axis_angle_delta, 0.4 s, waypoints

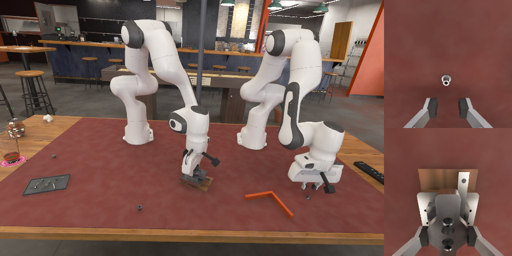R 432 -29 63, 0 0 -100, 91 -42 0, 50. L 518 456 57, 0 0 -100, 0 -100 0, 30. Camera 1167 -93 597, -91 5 -41, 3 100 6

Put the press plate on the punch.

right position: 0.0 0.0 -0.2; rotation: -0.22 0.97 0.01 0.3; gripper: 6.2
left position: 0.0 0.0 0.0
